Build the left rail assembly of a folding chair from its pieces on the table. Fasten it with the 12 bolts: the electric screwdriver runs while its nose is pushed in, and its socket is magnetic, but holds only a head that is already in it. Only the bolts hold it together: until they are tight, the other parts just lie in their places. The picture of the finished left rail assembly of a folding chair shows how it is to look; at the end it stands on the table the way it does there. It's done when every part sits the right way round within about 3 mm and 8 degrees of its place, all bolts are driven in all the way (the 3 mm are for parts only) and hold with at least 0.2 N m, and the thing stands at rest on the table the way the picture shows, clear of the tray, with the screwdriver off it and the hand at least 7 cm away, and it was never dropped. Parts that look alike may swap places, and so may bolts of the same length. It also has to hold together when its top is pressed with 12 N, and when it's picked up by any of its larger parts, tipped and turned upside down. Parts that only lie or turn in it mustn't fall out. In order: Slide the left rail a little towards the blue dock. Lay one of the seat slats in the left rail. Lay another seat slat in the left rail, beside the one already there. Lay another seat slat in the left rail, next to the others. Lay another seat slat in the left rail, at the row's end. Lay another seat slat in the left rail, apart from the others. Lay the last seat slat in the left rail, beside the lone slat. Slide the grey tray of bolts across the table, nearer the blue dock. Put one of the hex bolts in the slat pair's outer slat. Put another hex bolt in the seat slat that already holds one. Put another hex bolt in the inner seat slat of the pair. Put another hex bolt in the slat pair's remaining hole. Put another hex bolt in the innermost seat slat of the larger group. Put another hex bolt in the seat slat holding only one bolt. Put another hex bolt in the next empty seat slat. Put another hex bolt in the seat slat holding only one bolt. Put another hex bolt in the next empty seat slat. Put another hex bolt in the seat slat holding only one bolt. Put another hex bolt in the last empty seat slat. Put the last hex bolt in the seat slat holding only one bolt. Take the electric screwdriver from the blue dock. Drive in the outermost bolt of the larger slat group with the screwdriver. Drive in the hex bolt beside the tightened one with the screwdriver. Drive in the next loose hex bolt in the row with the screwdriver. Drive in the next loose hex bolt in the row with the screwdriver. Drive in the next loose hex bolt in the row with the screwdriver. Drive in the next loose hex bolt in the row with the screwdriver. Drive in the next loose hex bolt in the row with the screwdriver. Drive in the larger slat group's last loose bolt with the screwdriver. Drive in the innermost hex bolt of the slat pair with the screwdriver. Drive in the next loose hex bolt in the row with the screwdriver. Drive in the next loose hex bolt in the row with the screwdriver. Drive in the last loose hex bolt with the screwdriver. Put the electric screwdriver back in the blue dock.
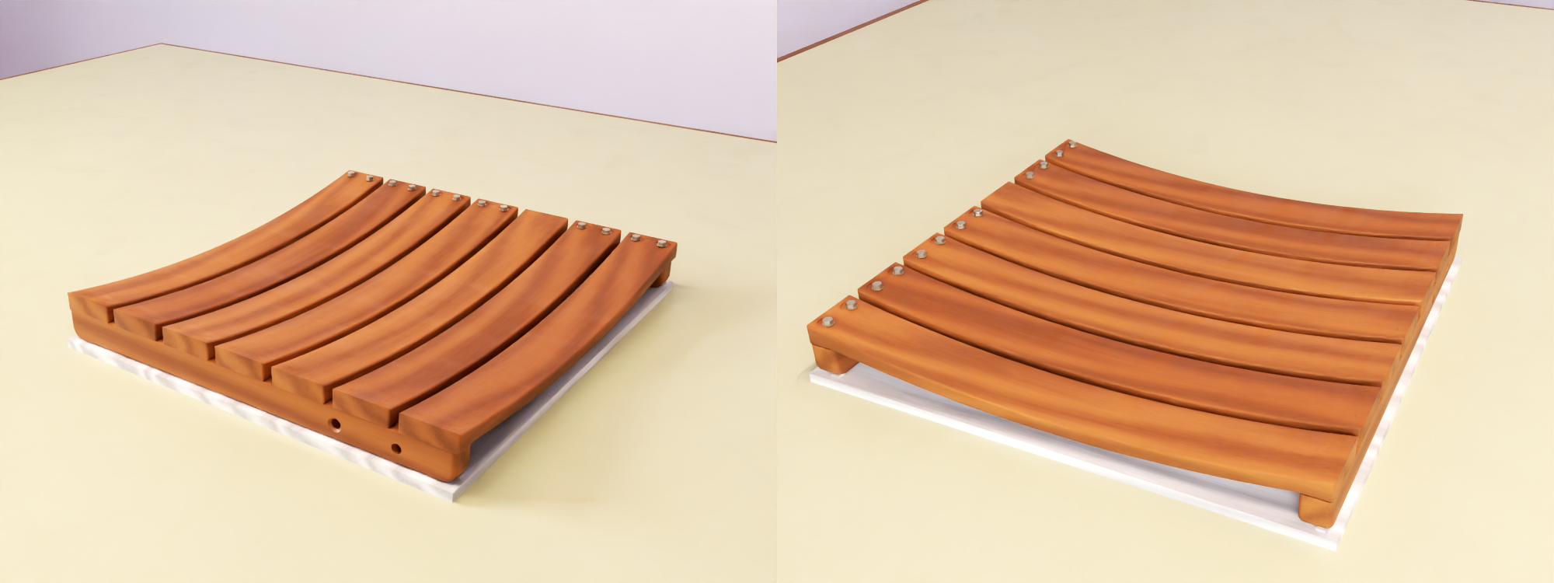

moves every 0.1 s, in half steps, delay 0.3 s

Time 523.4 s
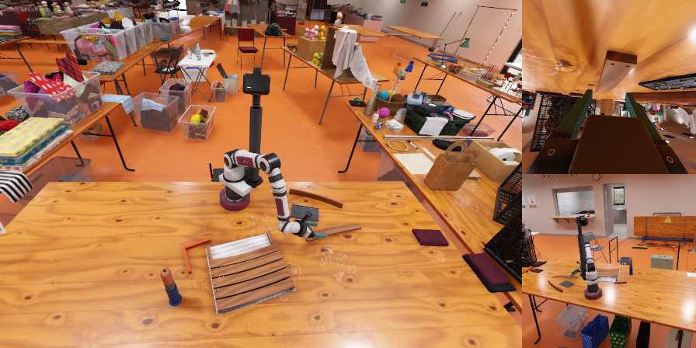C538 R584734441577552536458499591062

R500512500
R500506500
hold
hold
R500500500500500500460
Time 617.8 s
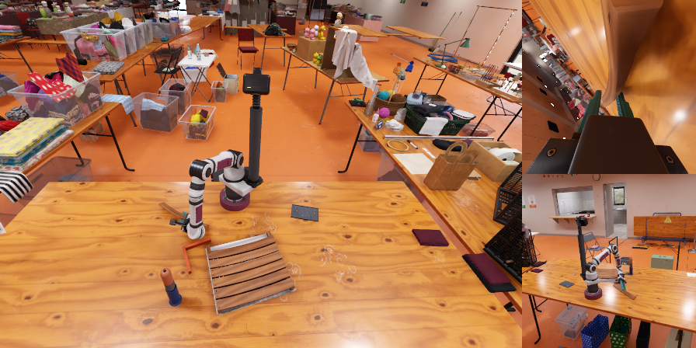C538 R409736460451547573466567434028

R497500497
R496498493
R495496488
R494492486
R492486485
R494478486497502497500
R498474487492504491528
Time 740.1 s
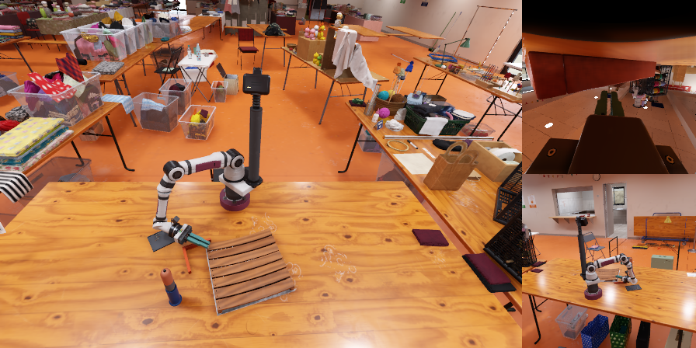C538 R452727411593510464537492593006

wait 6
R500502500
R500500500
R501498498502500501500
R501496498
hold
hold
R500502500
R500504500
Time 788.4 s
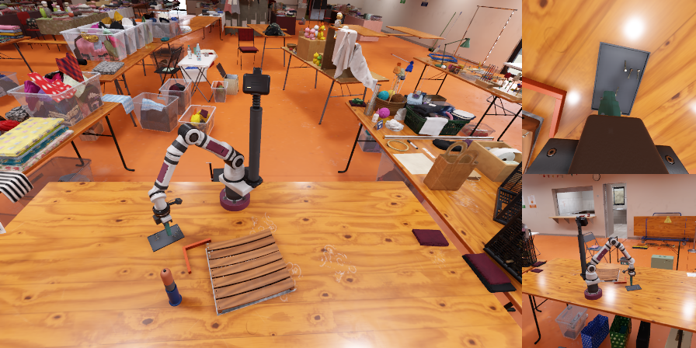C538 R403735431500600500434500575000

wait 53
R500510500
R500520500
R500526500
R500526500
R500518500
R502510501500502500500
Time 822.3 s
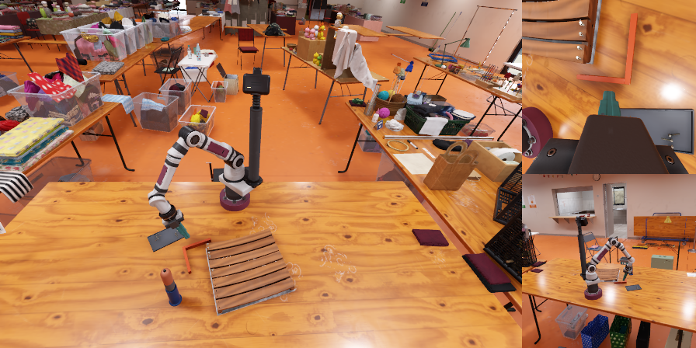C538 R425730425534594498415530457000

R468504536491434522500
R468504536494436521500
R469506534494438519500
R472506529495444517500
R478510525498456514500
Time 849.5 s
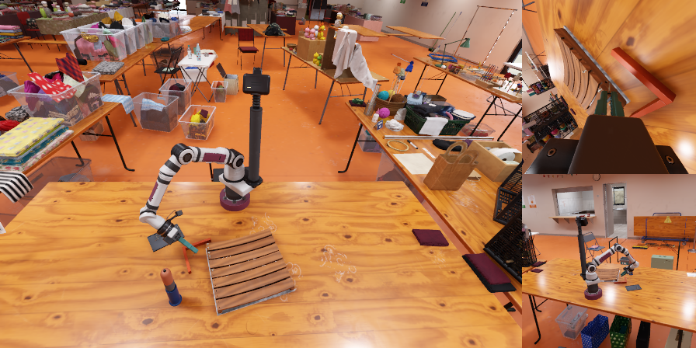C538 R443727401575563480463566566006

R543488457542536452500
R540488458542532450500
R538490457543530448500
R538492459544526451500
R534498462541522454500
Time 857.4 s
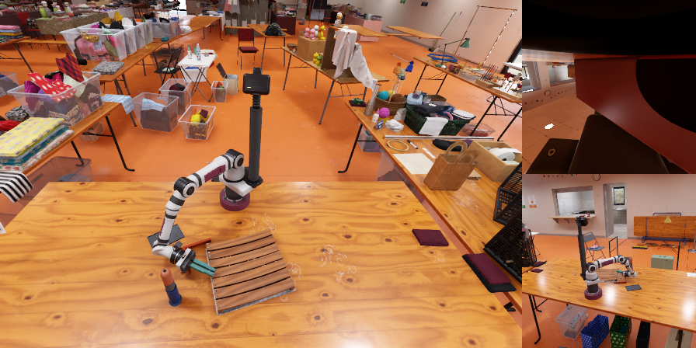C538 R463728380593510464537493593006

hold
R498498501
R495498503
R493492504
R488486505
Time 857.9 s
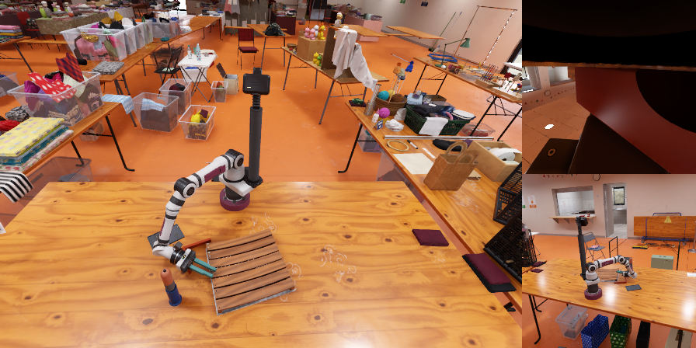C538 R463728380593510464537494593016

R483482509496498505500
R478480516490496514500
R473482525480490525500
R470490530473486534500
R466500536468482543500
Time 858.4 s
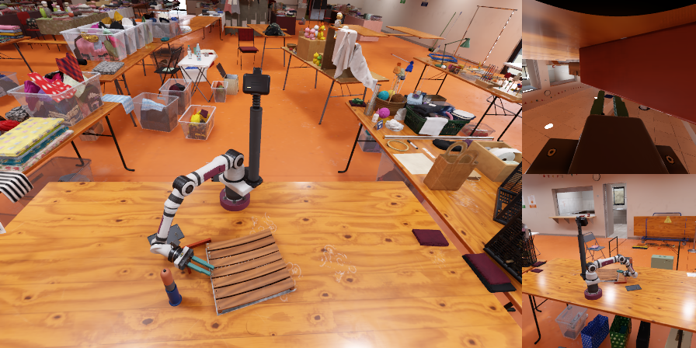C538 R460725381593511464537495593016

R462506541464476550500
R462508543461472551500
R464512543461468551500
R464512543464464550500
R462512543464462548500
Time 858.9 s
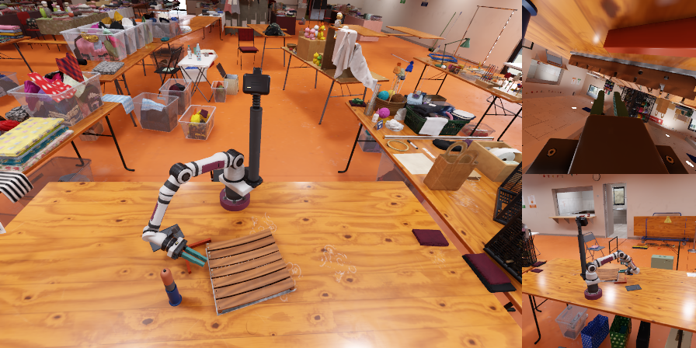C538 R452723389590533470521528594016

R460512542466460548500
R460512542467456546500
R461510540469452545500
R461510540472450544500
R460510542474448542500
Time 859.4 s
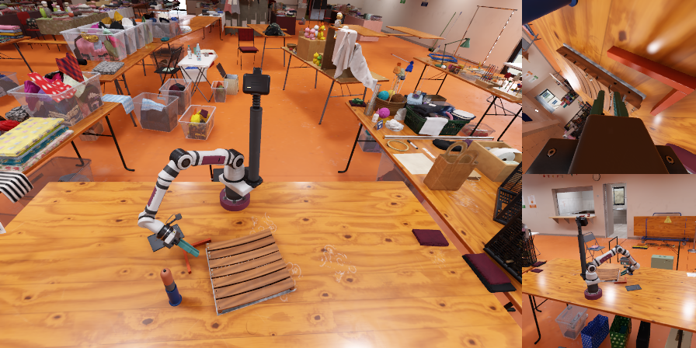C538 R442726401576561480475558578016

R459510544476448539500
R459508544478444537500
R457508543480442538500
R457508543483440536500
R456508543483440535500
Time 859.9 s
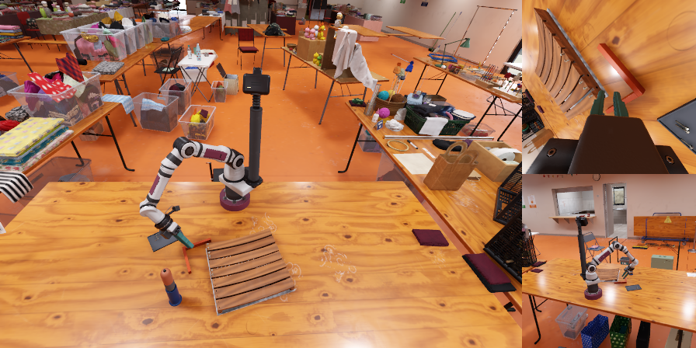C538 R432729412556582490426555539016

R456506541486438531500
R456504543489438530500
R457504545491436531500
R457504545491434529500
R458506542494436527500
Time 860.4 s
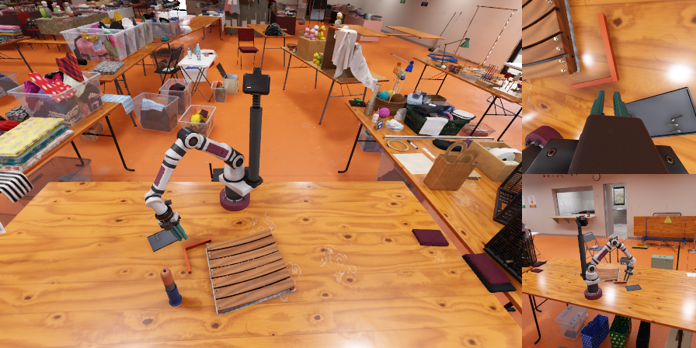C538 R420731424529596498406528480016

R459510538495440524500
R467512532498448520500
R473514525499460516500
R483514516499474510500
R491514508501486504500
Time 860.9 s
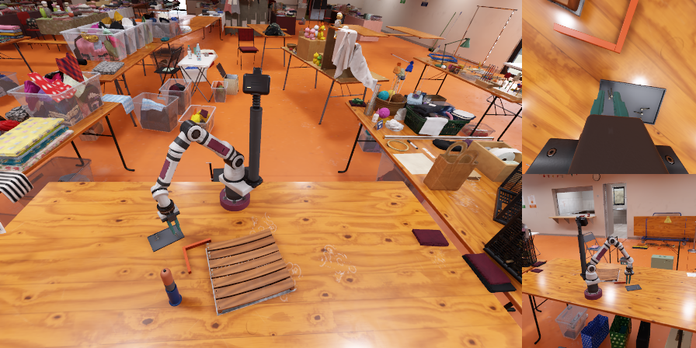C538 R410733434509600500425507434016

R497508503
hold
R500500500499500502500
hold
hold
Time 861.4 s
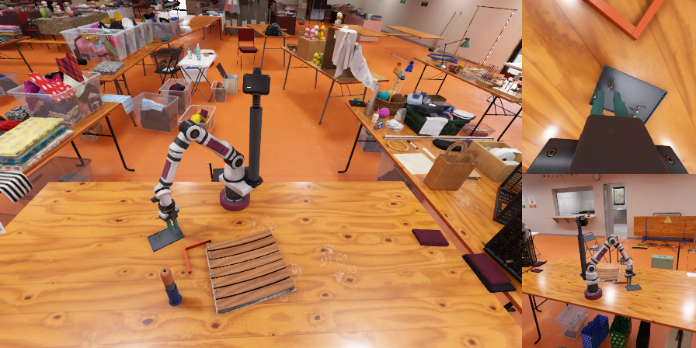C538 R406736438501600501440501420016

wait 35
R500502500500500500494
R499508502500502500500
R498516506
R498522506500502500500
R497522503500502500500
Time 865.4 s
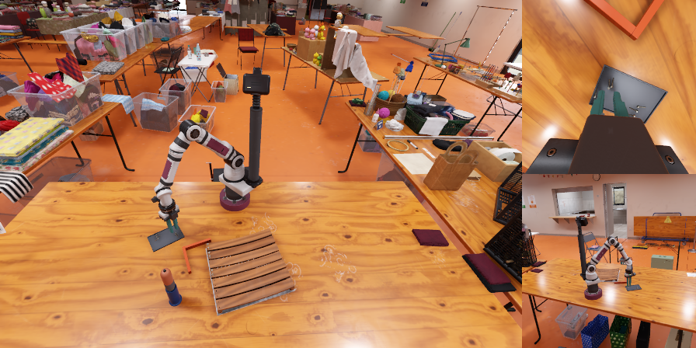C538 R406736438500600500440500420016

R500516500
R500508500
R502504499
R503502497
R504502495
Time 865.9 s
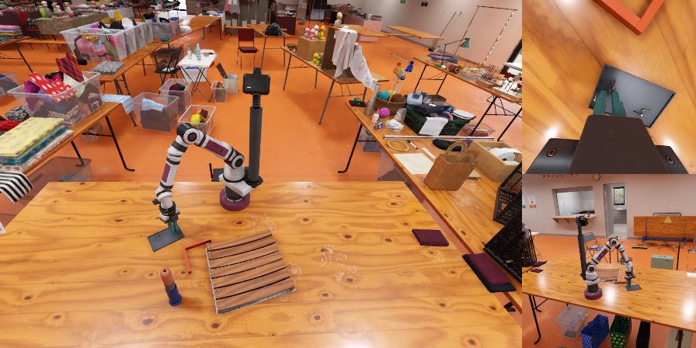C538 R405741439500600500439501421010

hold
hold
R500500500500500500490
hold
hold
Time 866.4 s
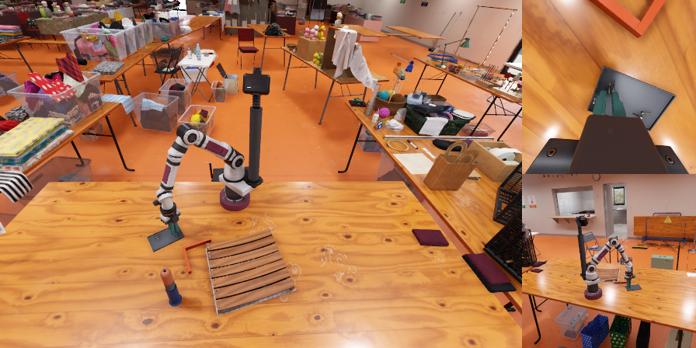C538 R406741438500600500439500421010

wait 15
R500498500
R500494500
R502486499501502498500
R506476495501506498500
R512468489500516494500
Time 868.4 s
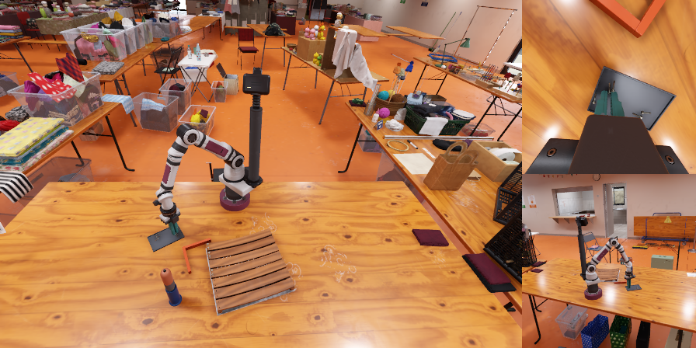C538 R406741438500600500439500421006

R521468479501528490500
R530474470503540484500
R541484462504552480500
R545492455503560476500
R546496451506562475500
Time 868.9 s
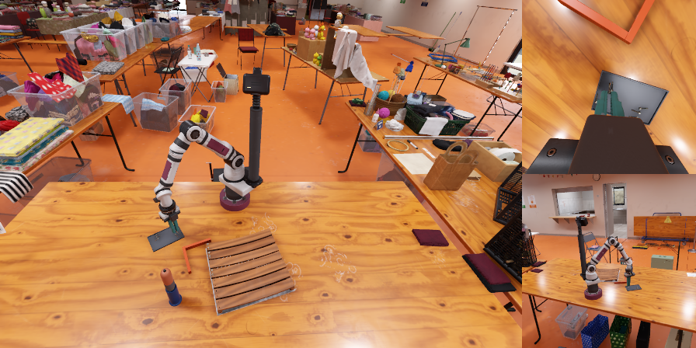C538 R408735435504600500430503428006

R547496449507564471500
R548496452509564469500
R548494452509562469500
R546492453512560468500
R544492453515560465500
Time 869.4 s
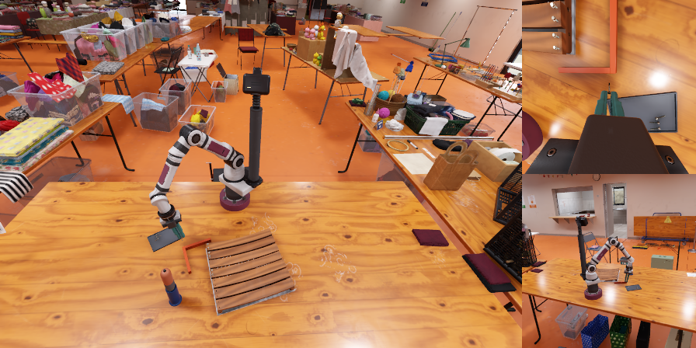C538 R420732424524597499406523473006

R544490453517558464500
R546490453519556464500
R546490453522554461500
R546492453523552459500
R546492453526550458500
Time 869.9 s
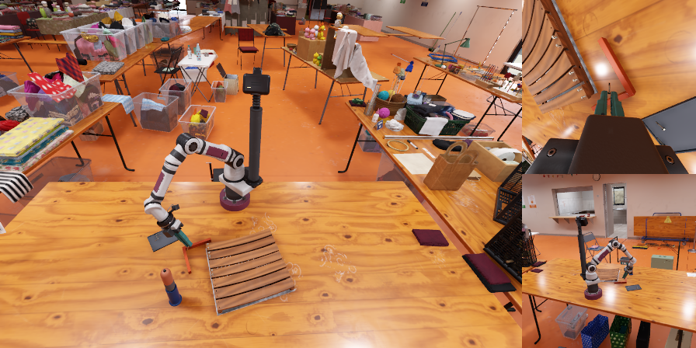C538 R432730412549587492417549528006

R546490453528548456500
R544490453528546456500
R544490451531544455500
R544488451534540452500
R542488452534536450500
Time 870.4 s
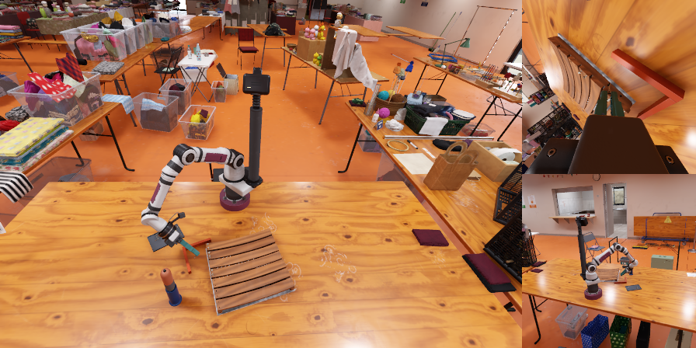C538 R444727399571568483460558571006

R542486452534534450500
R542486452536532450500
R540488452537528448500
R537492455534524450500
R531502461530518457500
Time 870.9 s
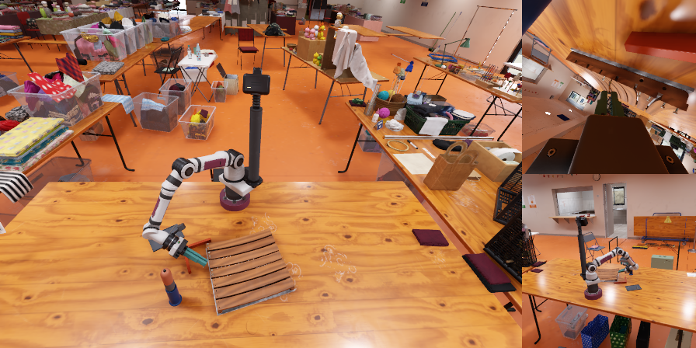C538 R455724387587542473510538592006

R524510470523514467500
R516516482515510479500
R509518490508506488500
R503514497504502495500
R502510499
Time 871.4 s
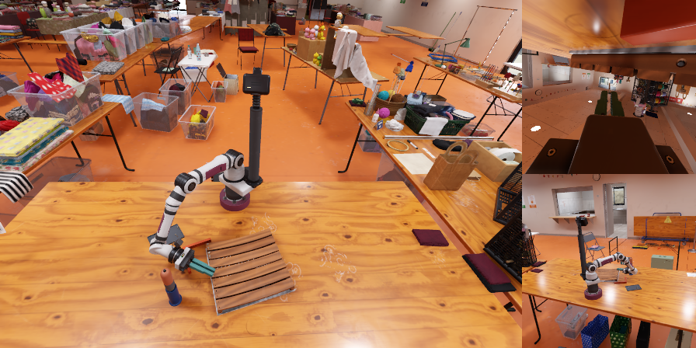C538 R464722376593515466535501594006

R500506500
hold
hold
hold
hold
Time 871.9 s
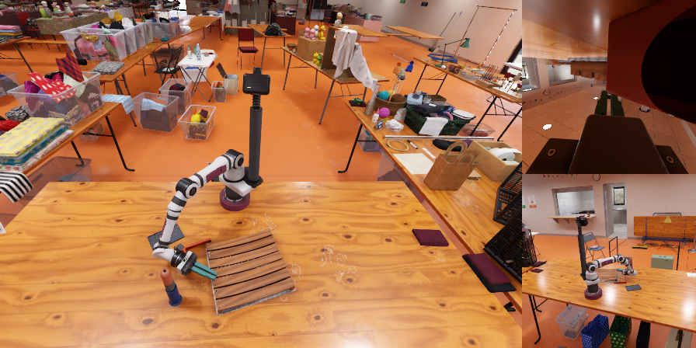C538 R465725375593511464537496593006

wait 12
R498500499501500502500
R499500498503500505500
R498500499
R498502499
R498504499
R500506500
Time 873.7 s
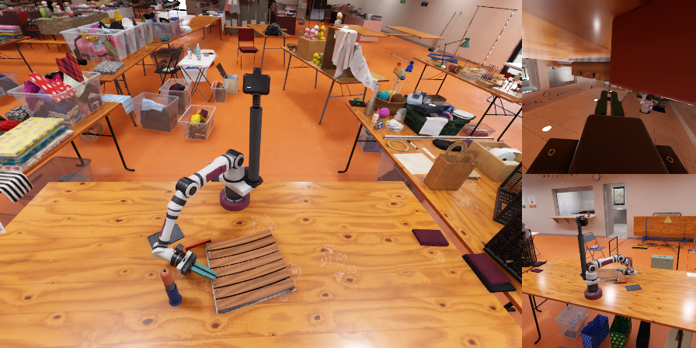C538 R465726374592513464537496593006

R500506500
R500504500
R500504500
R502506501
hold
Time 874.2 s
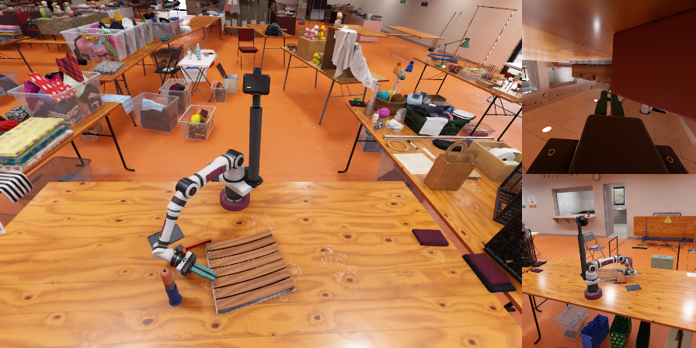C538 R465727374592514464537496593006

hold
hold
hold
hold
hold
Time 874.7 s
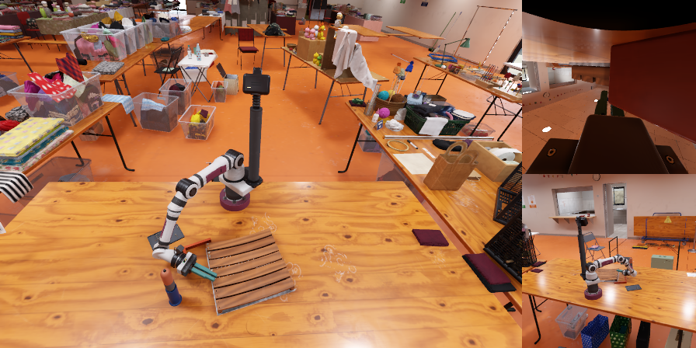C538 R465728374592514464537496593006

hold
hold
hold
hold
hold
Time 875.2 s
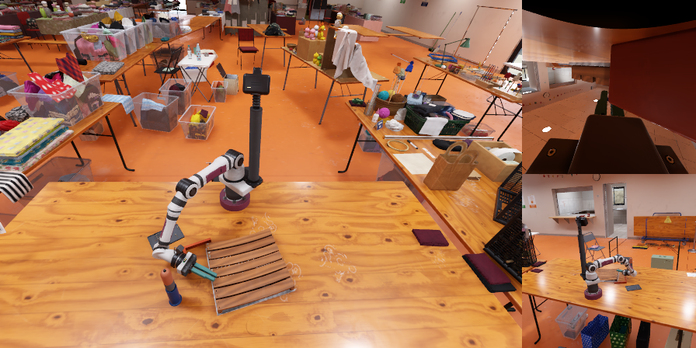C538 R465727374592514464537496593006

hold
hold
hold
hold
hold
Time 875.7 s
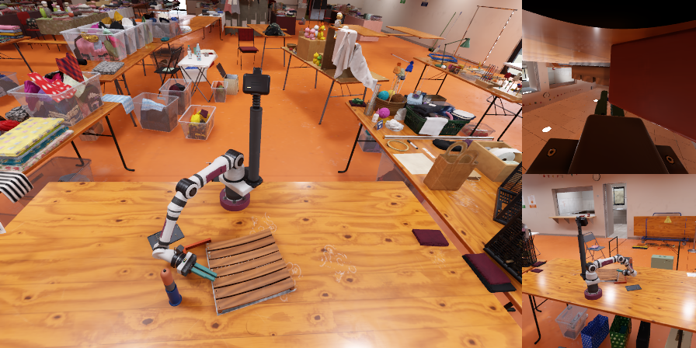C538 R465727374592514464537496593006

hold
hold
hold
hold
hold
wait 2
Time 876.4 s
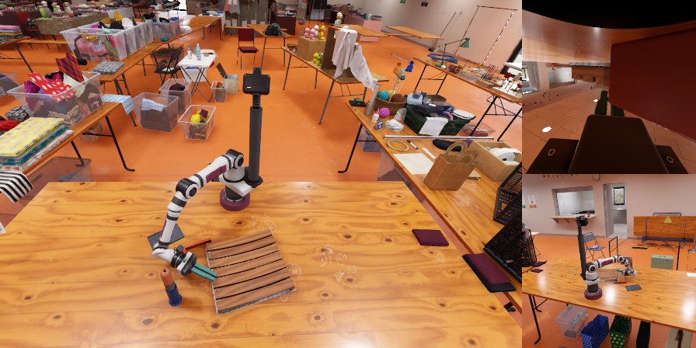C538 R465727374592514464537496593006

hold
hold
hold
hold
hold
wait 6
